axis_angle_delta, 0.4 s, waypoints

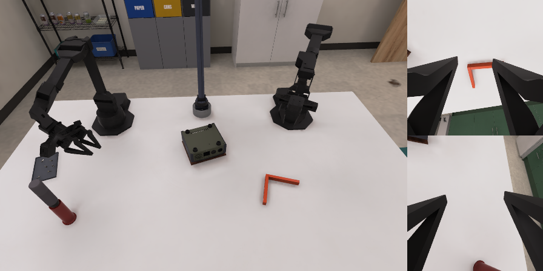R 455 -371 228, 30 77 -57, 86 4 50, 66. L 304 348 183, 22 -12 -97, 45 89 -1, 40. Camera 974 6 810, -70 0 -71, 2 100 -2

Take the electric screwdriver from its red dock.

right position: 3.0 -7.9 1.3; rotation: 0.62 0.27 -0.74 30.1
left position: 0.1 0.0 0.1; rotation: -0.54 0.34 0.77 0.2
